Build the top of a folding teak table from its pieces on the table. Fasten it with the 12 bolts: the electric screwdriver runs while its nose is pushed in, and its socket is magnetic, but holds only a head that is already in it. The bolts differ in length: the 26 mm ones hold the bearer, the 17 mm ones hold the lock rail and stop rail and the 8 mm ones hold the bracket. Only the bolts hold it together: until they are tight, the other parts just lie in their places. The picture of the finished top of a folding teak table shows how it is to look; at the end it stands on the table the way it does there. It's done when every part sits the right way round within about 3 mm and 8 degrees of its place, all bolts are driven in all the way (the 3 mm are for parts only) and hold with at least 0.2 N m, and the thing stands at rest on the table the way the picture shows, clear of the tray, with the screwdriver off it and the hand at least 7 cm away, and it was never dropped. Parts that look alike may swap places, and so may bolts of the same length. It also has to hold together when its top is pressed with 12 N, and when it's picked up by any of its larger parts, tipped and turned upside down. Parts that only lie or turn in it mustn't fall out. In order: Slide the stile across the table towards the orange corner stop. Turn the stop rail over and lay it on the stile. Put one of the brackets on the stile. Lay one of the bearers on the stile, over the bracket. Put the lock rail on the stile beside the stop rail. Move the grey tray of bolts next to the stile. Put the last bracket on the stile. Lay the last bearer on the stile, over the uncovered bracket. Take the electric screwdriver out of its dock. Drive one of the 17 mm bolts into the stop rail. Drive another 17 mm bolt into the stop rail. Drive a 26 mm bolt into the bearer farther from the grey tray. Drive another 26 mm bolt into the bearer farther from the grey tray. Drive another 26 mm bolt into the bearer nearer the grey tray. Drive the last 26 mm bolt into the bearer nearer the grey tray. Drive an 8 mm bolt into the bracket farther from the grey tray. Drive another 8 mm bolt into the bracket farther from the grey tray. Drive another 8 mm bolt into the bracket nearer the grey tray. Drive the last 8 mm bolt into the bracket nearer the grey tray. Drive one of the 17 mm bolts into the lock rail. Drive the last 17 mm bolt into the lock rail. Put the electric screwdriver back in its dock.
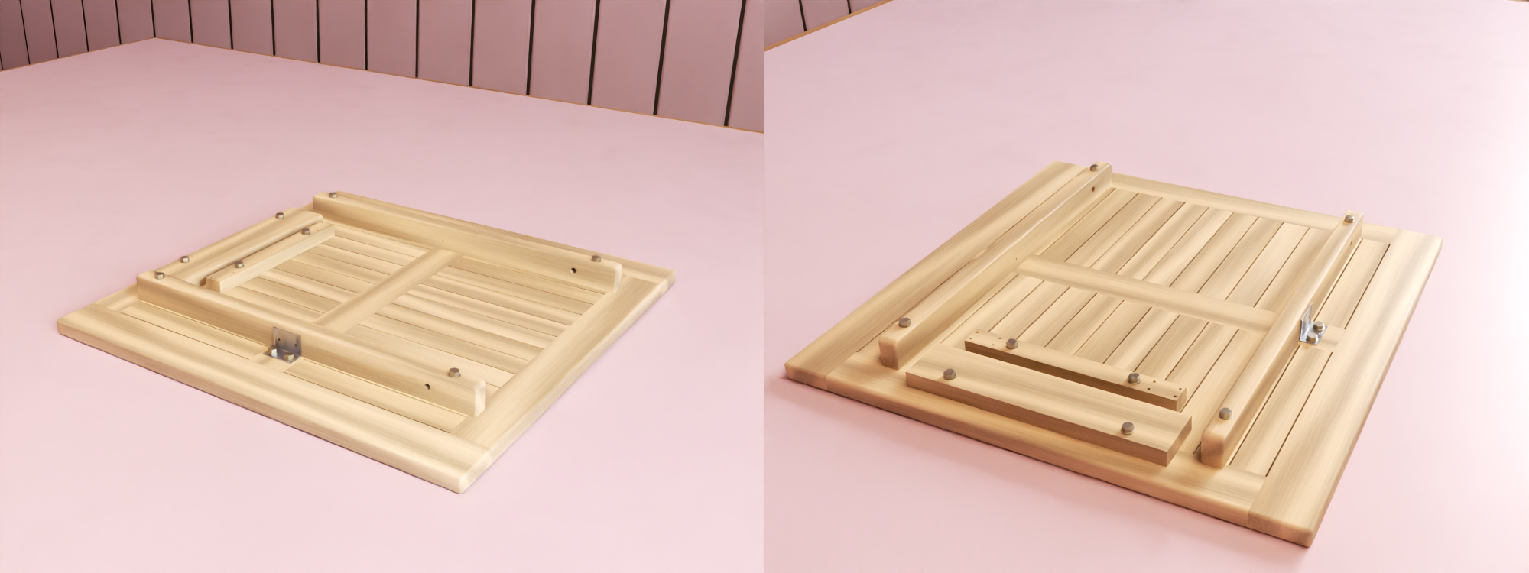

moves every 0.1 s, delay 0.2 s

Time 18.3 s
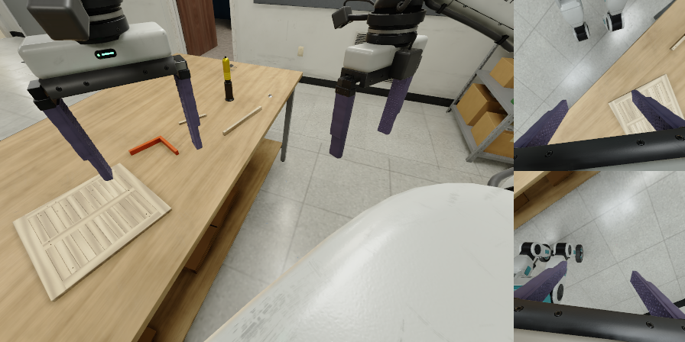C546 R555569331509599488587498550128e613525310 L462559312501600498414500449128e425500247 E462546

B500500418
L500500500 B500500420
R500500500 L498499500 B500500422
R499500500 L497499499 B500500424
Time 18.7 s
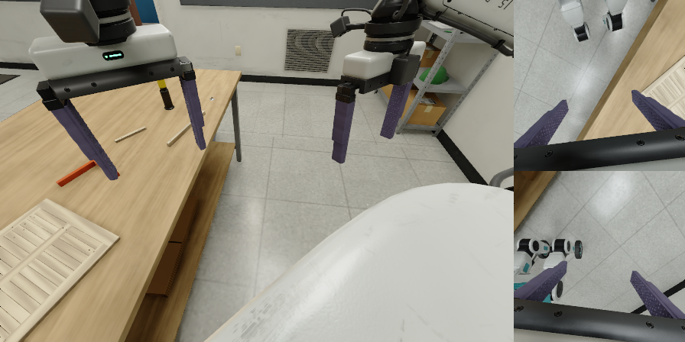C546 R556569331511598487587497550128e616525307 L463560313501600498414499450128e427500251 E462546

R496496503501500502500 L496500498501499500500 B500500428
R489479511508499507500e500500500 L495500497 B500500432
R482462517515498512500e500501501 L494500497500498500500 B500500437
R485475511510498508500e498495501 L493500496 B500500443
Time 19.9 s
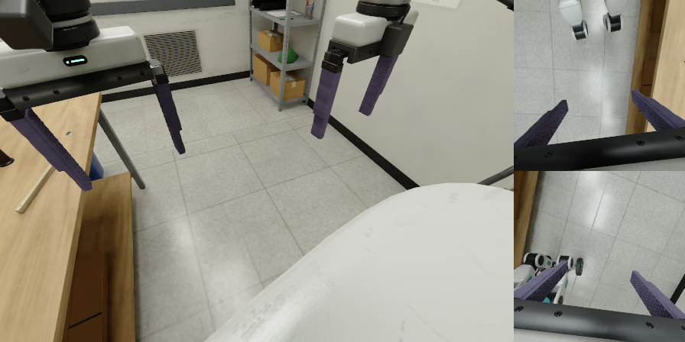C546 R543559338500600500583500556128e609515311 L455559308500600498418499443128e418499243 E462546

R487500502500497501500 L491500493500497500500 B513500500
R491500503 L493501497 B527500500
R495501503 L496501500 B539500500
B550500499
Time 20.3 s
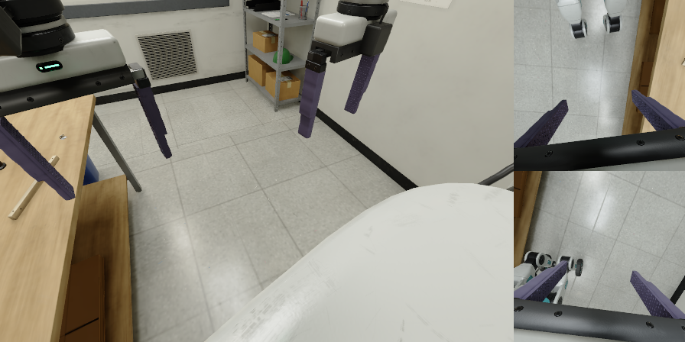C545 R537559339499600500580500561128e605508312 L450560305500600499421499439128e414499240 E462546

B557500499
B561500499
B562500499
B560500499
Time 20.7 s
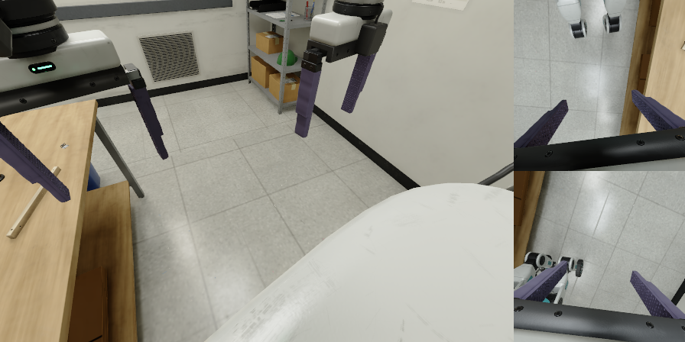C546 R536559339499600500580501561128e605507312 L449560305500600499421499439128e413499239 E462546

R499500500 L500500499 B555500500
L500500499 B547500500
L500500499500499500500 B537500500
B525500499
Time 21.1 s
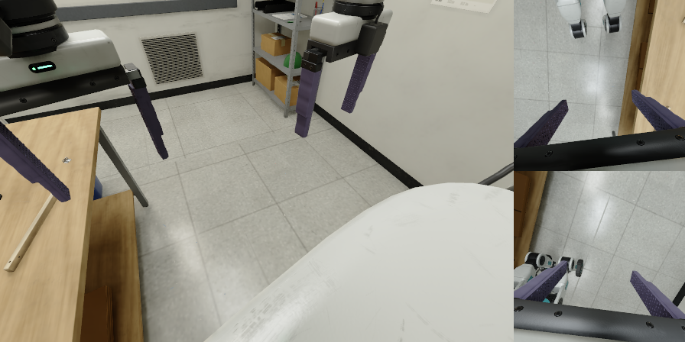C546 R536559339499600500580501561128e605507312 L449560304500600498421499439128e414499238 E462546

L501499499500500500500 B512500500
B503500502
R498499499501499500500 L499499497 B500500508
R493500501500498500500 L495500496500498500500 B501500516
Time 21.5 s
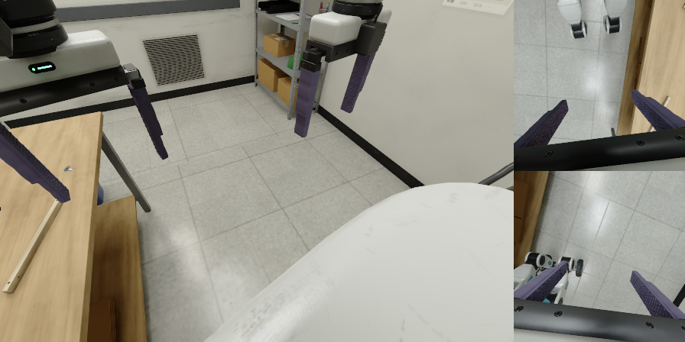C546 R536559339499600500580501561128e605507311 L449560304501600498421499438128e414499238 E462546

R488501502500497500500 L490500495500497500500 B502500524
R485500503500496500500 L489500493500497500500e493496490 B504500531
R485499502500497500500 L490500492500497500500 B505500538
R486500502500497500500 L491500492500497500500 B506500544
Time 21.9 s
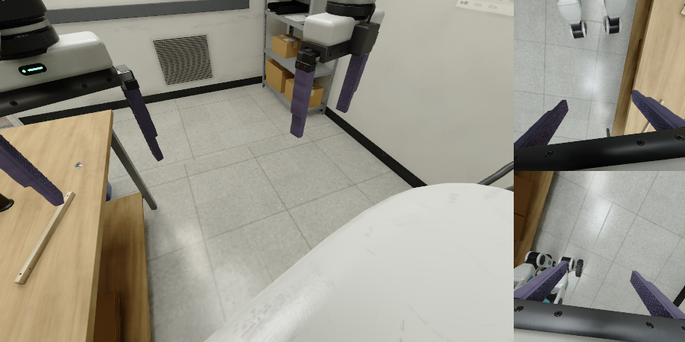C546 R533560340499600500578500563128e602504312 L447560303501600498423499436128e412499237 E462546

R486500502500497500500 L491500493500497500500 B506500550
R487500502500497500500 L491499493500497500500 B506500556
R488500501500497501500 L491500492500497500500 B506501562
R488500500501497501500 L492500493500497500500 B507501567
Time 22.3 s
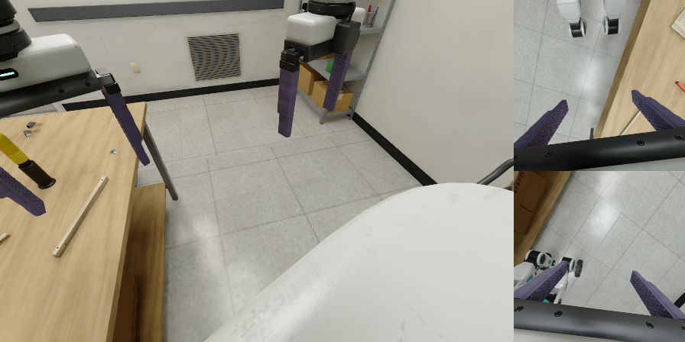C546 R527559341500600500575500567128e597498314 L443560300501600498426499433128e408498233 E462546

R489499500501498500500 L493500494500497500500 B508500571
R491500501500498500500 L494500495 B508500575
R492500502 L495500495499499500500 B509501578
R492500500500498501500 L495500495499498500500 B509501580
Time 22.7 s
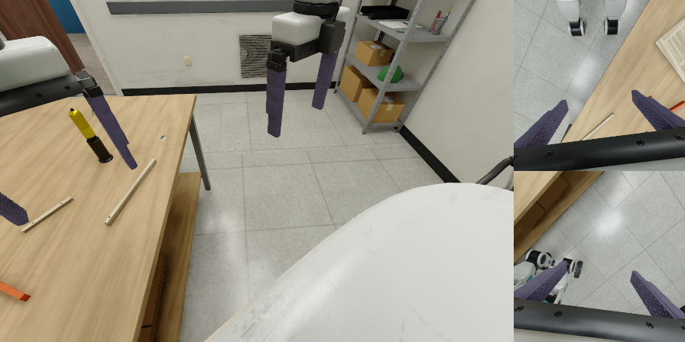C546 R522559341500600500572500570128e592495315 L440560297501600499429500430128e406498230 E462546

R494500499 L496500496 B509501582
R497500500 L498500498500499500500 B509501583
R498499500501500500500 L499500498 B509500583
R498500500 L499500499 B509500583
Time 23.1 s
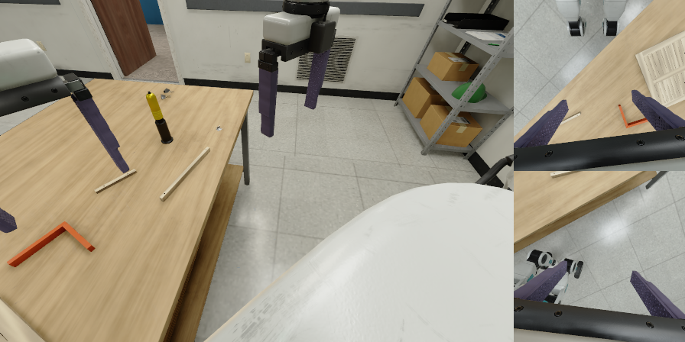C546 R519559341499600500570501571128e590494316 L438560295501600498431499428128e404498228 E462546

B509501582
R501500500 B508501580
R502500500 L501500501 B508501577
R505500500500501500500 L503500502500501500500 B508500574
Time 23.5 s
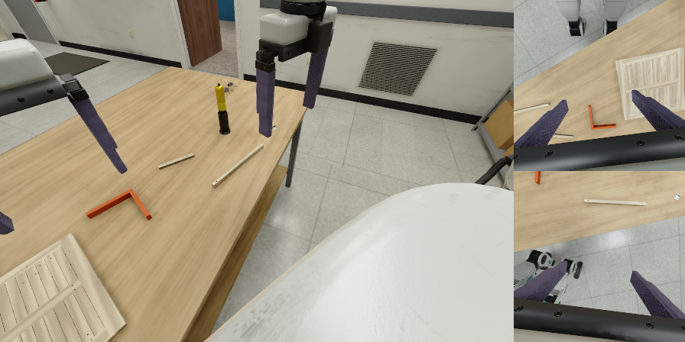C546 R518559341499600500570500571128e589493316 L437560294501600498431499428128e404498227 E462546

R506500500 L504500504500502500500 B508500570
R507500500500501500500 L505500505 B507500566
R508500499500502500500 L505500504500502501500 B507501561
R508500498500502501500 L506500504 B506501556
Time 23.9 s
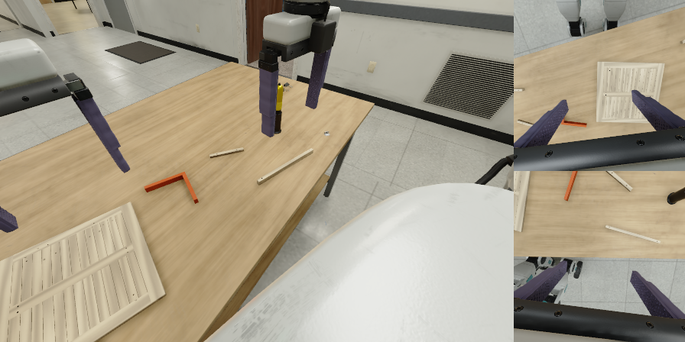C546 R520559341500600500571500571128e590494315 L438560295501600498430500429128e404498228 E462546

R509500499500502501500 L506500505500502500500 B505500550
R512500499500503500500 L507500506500503500500 B505500544
R513500499500503500500 L509499507500503500500 B504500537
R513500499500503500500 L509500507500503500500 B503500530
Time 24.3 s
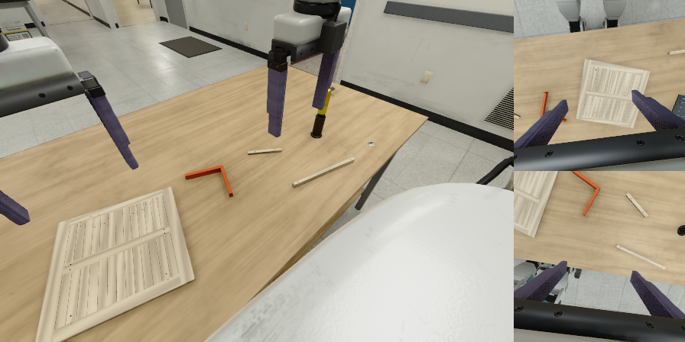C546 R523559341499600500572501569128e592496316 L440560297501600498429499430128e406498229 E462546

R514500498500503500500 L509500507500503500500 B502500523
R515500498500503500500 L510500508500503500500 B502500515
R514500498500503500500 L511500508500503500500e510497508 B501500507
R514500498500503500500 L510500508500503500500
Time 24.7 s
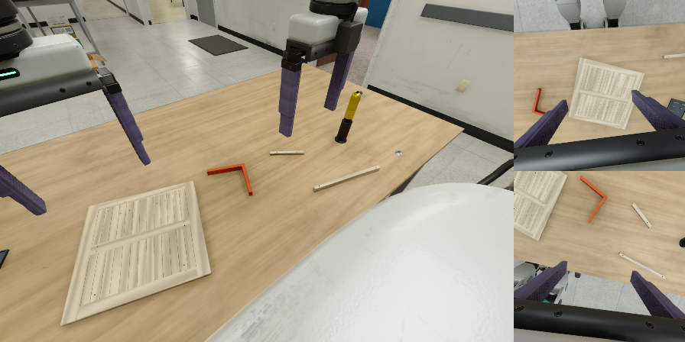C546 R529559340499600500576501565128e599500313 L444560301501600498425499434128e409499234 E462546

R513500498500503500500 L509500506500503500500
R508500498 L505500504
R504500499500501499500 L502500502
hold
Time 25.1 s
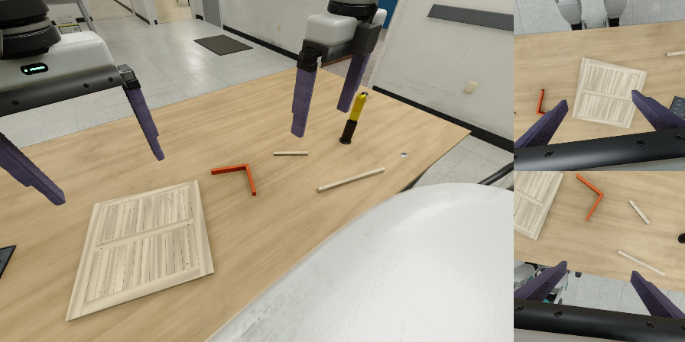C546 R535559340498600501579501562128e604506312 L448560304501600498422499438128e413499238 E462546

hold
L501500501
R500500500
L500500500500501500500
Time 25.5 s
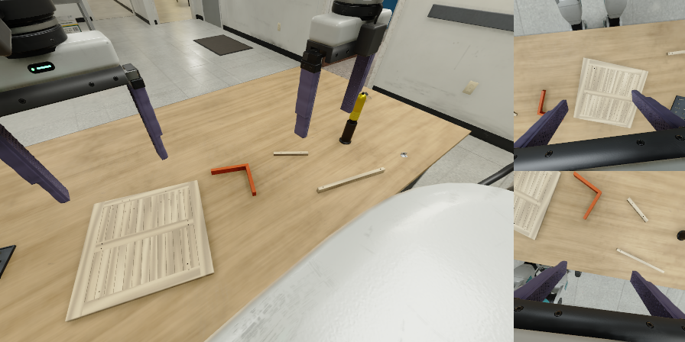C546 R536559339499600501579500561128e605506312 L449560304501600498422499438128e414499238 E462546

hold
L500500500500499500500
hold
hold
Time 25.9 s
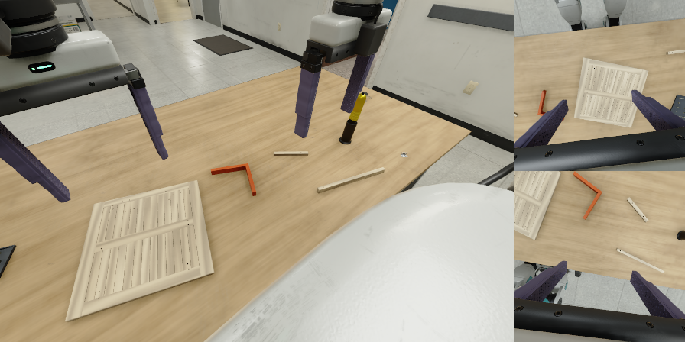C546 R536559339499600501579500561128e605506312 L449560304501600498421499438128e414499239 E462546

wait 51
E504500
E523505
E554511
E587519
E611524
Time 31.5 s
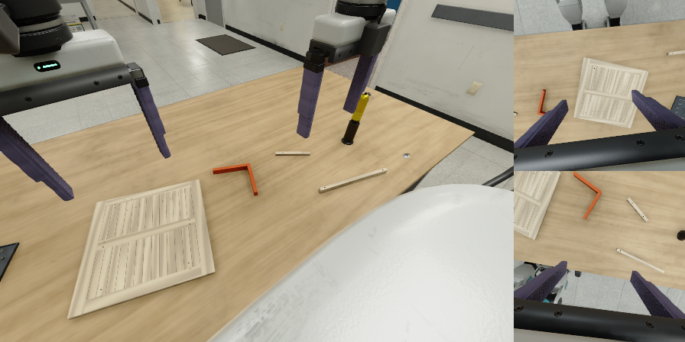C546 R539559338499600501581500559128e607506309 L451560306501600498420499440128e414499241 E463546

E619526
E609523
E582517
hold
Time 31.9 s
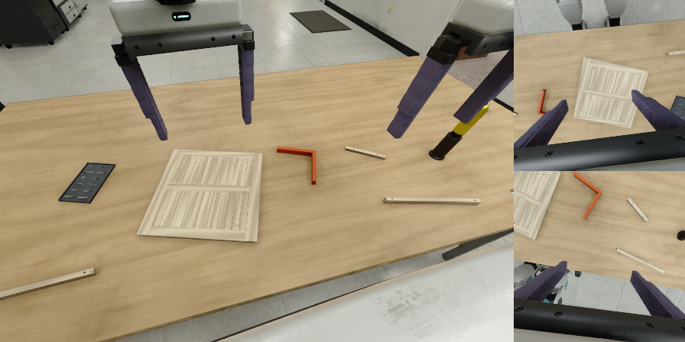C551 R581557315500600501598500521128e630504261 L487558321500600498403499477128e427497277 E488552

hold
hold
hold
hold
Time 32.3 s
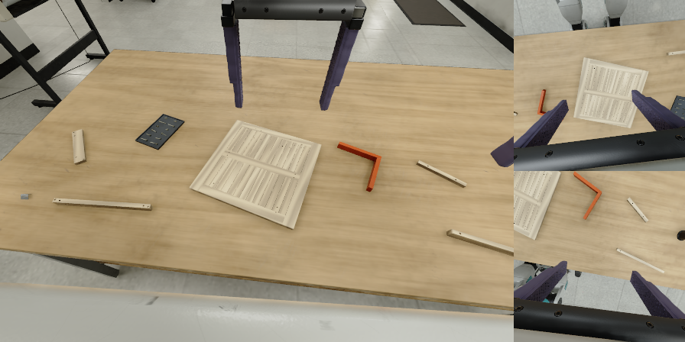C554 R601556291500600501600500493128e634503225 L513557323499600498400499505128e443495297 E504555

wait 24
R501500500500501500500
R502501499500502501500
R504502498500503501500e502504495
R505503497501504501500
R505503497501505502500e502506492
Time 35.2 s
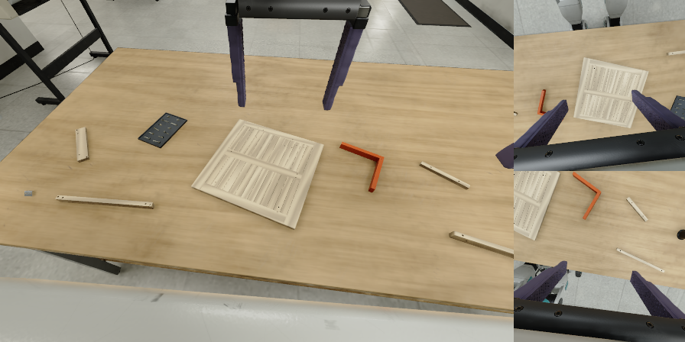C555 R602556290499600501600501491128e634504224 L514557323499600498400499506128e443495298 E504555

R505504497501506503500
R506505497501506503500e503508491
R506507496500507503500e503508491
R504507496500507504500e503511492
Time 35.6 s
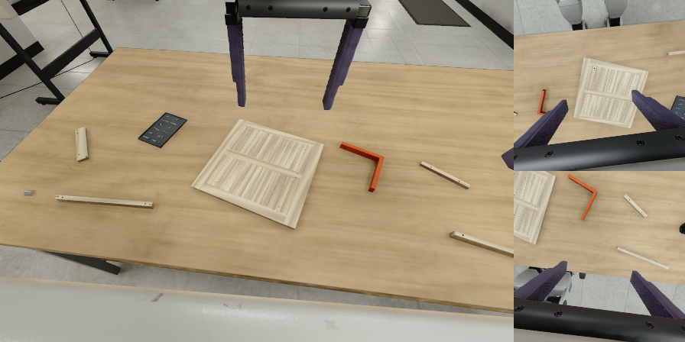C554 R604557289496600503599504483128e636507221 L514556323499600498400499506128e443495297 E504555

R503509497500507505500e504514492
R502510498500507505500e504516493
R499511498500507505500e504517495
R497512499500507506500
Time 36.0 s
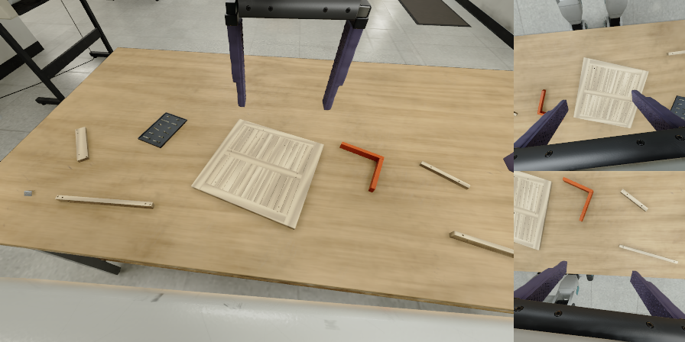C555 R606561288490599504596511473128e637513217 L514557323499600498400499506128e443495297 E504555

R495512501500506506500
R492512503500505506500e503518501
R489512504499505506500e503520505
R486512505499504506500e503520509
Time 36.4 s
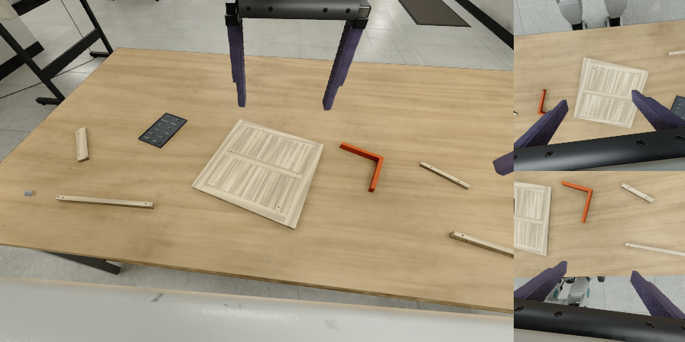C554 R605566288482598506591519464128e639521216 L514557323499600498400499506128e443495298 E504555

R484512506499502505500
R482510508499501504500
R481509508498501504500e501515518
R480507509498500503500e500510518
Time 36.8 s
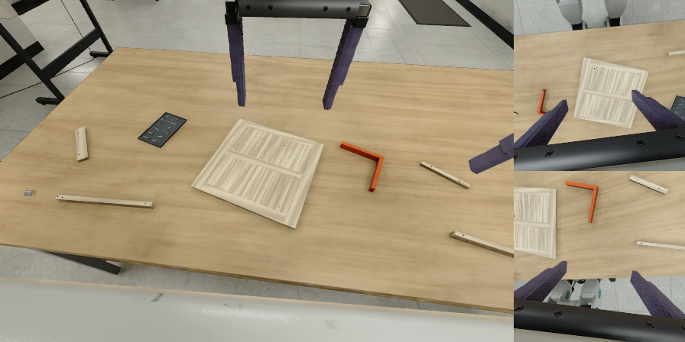C555 R599571290473596506587527459128e640529219 L514556323499600498400499506128e443495297 E504555

R479506510499499502500e499506520 Le500501500
R479505510499498500500e499504521
R478500510499498499500e498500525
R479499510499498498500e497495524
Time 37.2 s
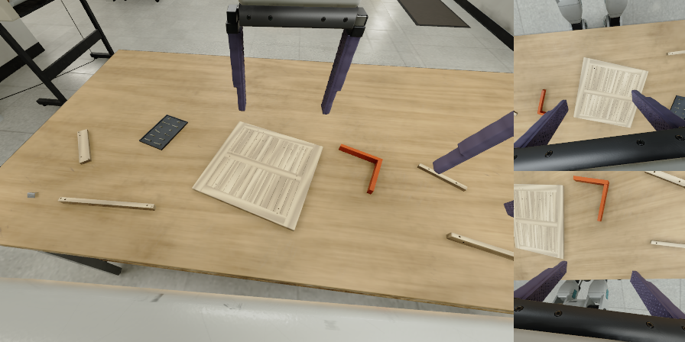C554 R591577294469595503586529458128e640536226 L514558323499600498400499506128e443496298 E504555

R483502507499498497500e497495521 Le501503499
R486501506499498496500e496492520
R488498506499499495500e496489520 Le501503499
R490498506499499494500e495486517
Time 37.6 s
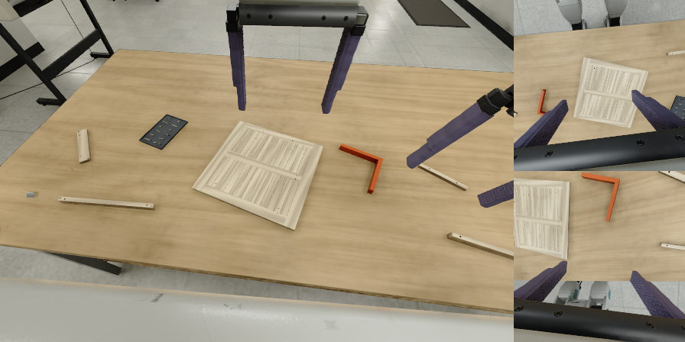C554 R582577297472596500588526460128e639535237 L514558323499600498400499506128e443496298 E504555

R493498505500499494500e495487515
R495497505500499494500e495486513
R497498504500500493500e495485511
R499498504501501493500e495486509
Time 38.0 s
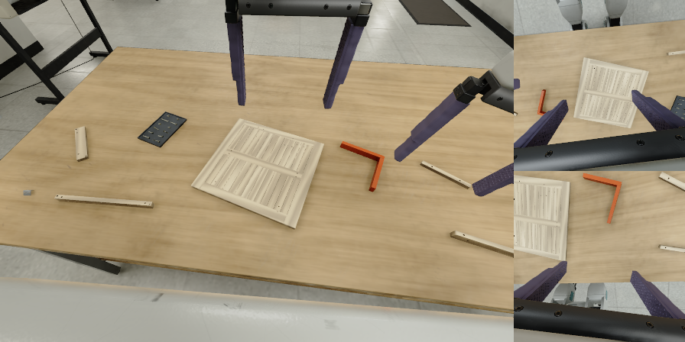C555 R578574300481598499591517461128e636528244 L514556323499600498400499506128e444495297 E504555

R500497503501501494500e496486507
R501498502501501494500e496487506
R502498502501501495500
R502498502500501496500e497490503
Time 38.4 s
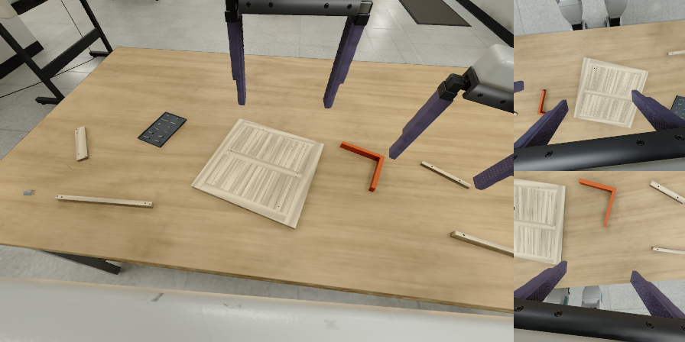C555 R577574302491600500591508460128e634522249 L514556323499600498400499506128e444495297 E504555

R503498502500500496500
R502498501501500497500
R501499501501501498500e499494500
R501499501
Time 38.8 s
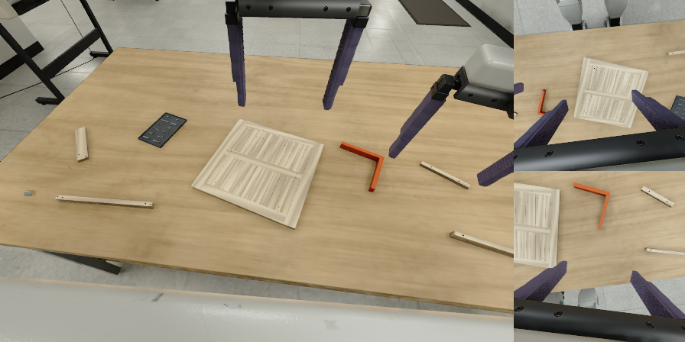C555 R578573302497600500591503459128e633518251 L514556323499600498400499506128e443495297 E504555

hold
hold
hold
hold
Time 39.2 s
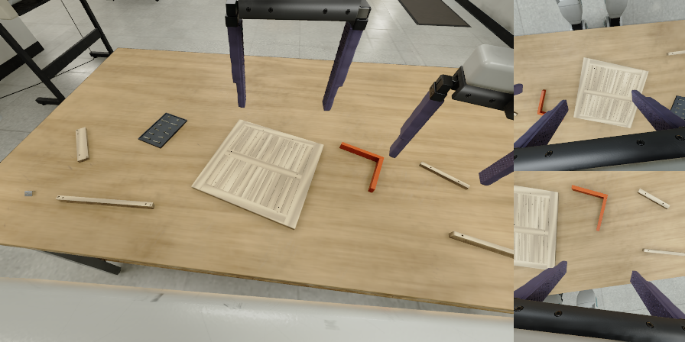C554 R578573303500600501591501459128e632517251 L514557323499600498400499506128e443495298 E504555

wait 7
R499501500500500500460 L499501501500500500460
R495507502500500500460 L495507505501501500460
R488516505500500500460 L488515510502503499460
R480526509 L480525515503504498500
R473534513 L474532519503505498460
R472539515500500500460 L472535521504506499460
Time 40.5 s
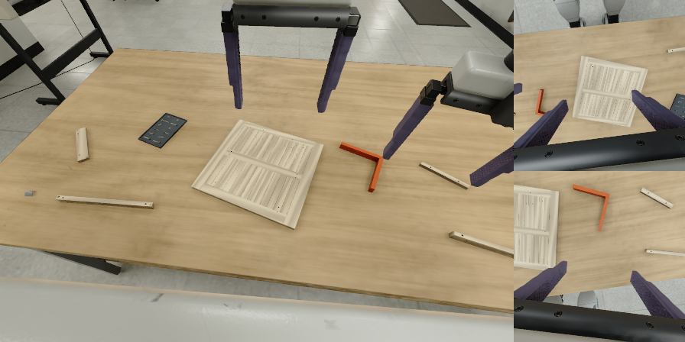C554 R576576304500600501591501459128e631517253 L511560325500600500400500508120e440497298 E504555

R474540515500500500460e483506529 L472535521504506499460
R473540515500499500460 L471536521504506499460
R470539515501499501460 L468538522505506499460
R471540515501500501467 L468539523505506499500
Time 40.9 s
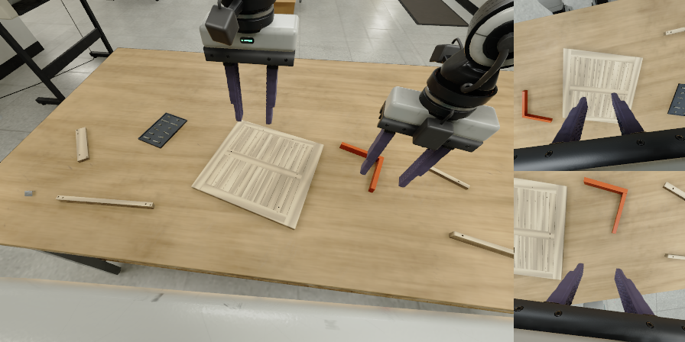C555 R564593310500600500591500459053e625520265 L500575333502600505401501516040e428505300 E504555

R473540515 L470538523505506499500
R475538514 L471538523505506499500e479518497
R477536513e476514521 L470538523505506499500
R483530509 L469536523505506499500
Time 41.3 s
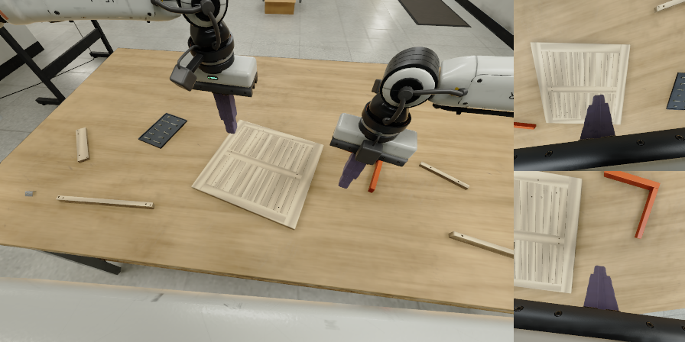C554 R553608315500600500591500459000e615526278 L488590342504599511403502524000e416514300 E504555

R489524505 L470535522504506499500
R495521503 L471535521505505499500
R498520502500500500500 L472535519505505500500
R498516500 L478530514504504500500
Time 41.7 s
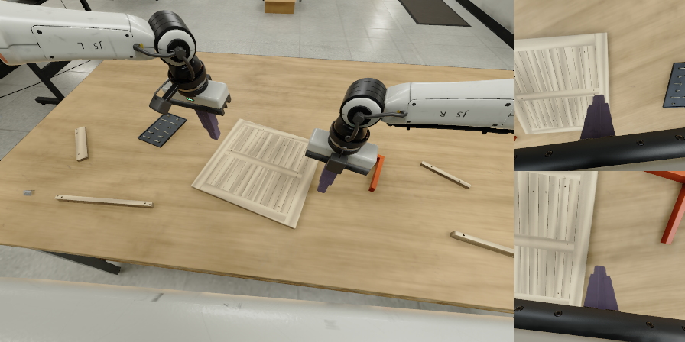C555 R544623320500600500591500459000e607531285 L473607353508598517406501535000e408522298 E504555

R499512500 L487525509e497510499
R500507500 L495521505501501500500
R500503500 L499519501
L501517499
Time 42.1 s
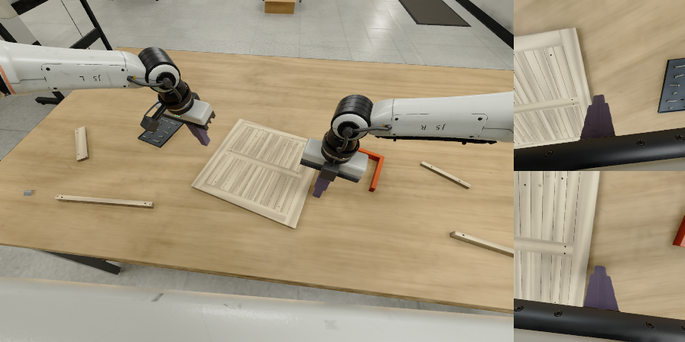C555 R543630320500600500591500459000e605535286 L464621360509597522408500540000e404529297 E504555

L501516499
R500500501 L501511500
L500506499
L500502499
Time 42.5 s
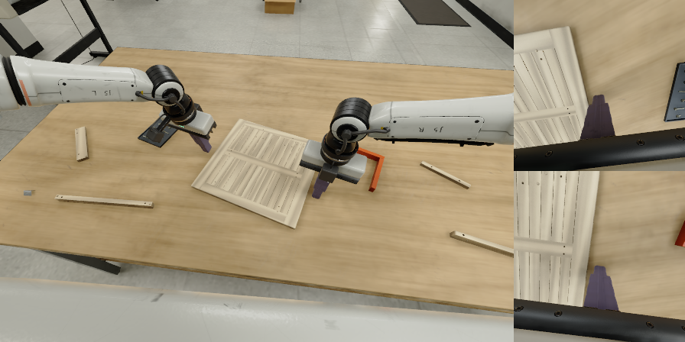C554 R543631320500600500591500459000e605536286 L464628360509597522408500540000e405533298 E504555

hold
hold
hold
hold
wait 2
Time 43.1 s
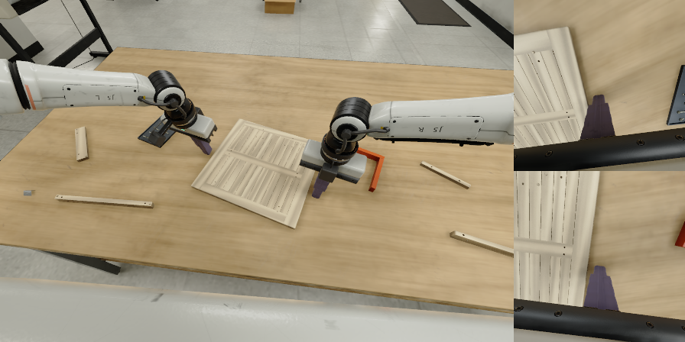C554 R543631320500600500591500459000e605536286 L464630359509597522408500540000e405534298 E504555

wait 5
R498500501 L502500500
R496500502 L504500499
R493500503 L506500497
R492500504 L507501496
R492500504 L507501497
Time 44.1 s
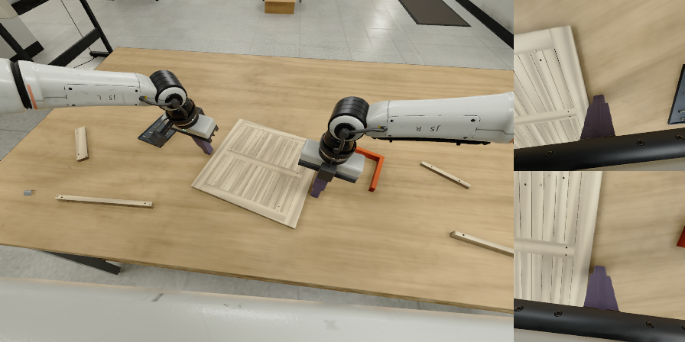C555 R542631321500600500591500459000e604536287 L465630359509597522408500540000e406534298 E504555

R493500503 L507500497
R494500502 L506500497
R495500501 L508500495500500499500
R499500497501499502500 L511500490500500499500
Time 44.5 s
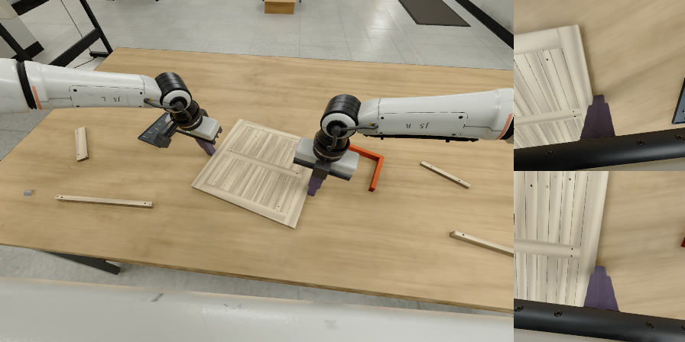C554 R540631322501600500591499459000e601536289 L467630358508597523408499540000e407534299 E504555

R504500493501498502500 L515499483499499499500
R509500490500497502500 L519499477499498498500
R511500489500496501500 L521499476499498497500
R511499489501497501500 L521499476499499497500
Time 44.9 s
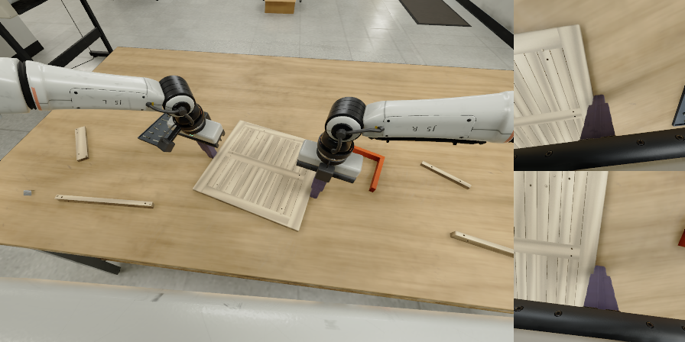C555 R542631320501600500592499460000e603536287 L468630356507597524407497538000e407533299 E504555

R511499488501497502500 L522500475499499498500
R512499488501497502500 L523500474499498498500
R512499488500496502500 L522500473498498497500
R511499487500496502500 L521501473498499497500
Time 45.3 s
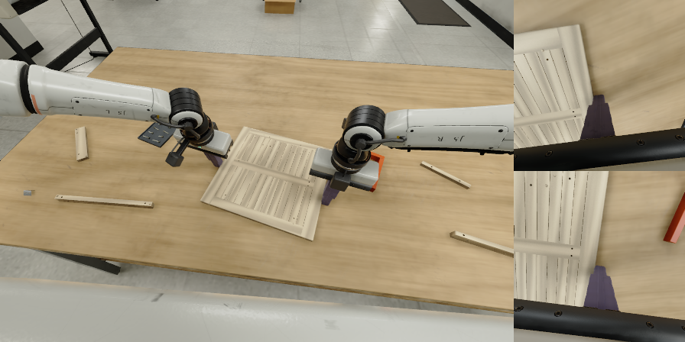C555 R550631314501600500594499465000e610535283 L474630346505597525406496533000e408532299 E504555

R510499487500497502500 L521501474498499497500e508498504
R511499488501497502500 L521500474498498497500
R510499488501497502500 L520500475499498498500
R509498488500497502500 L520500475499499498500
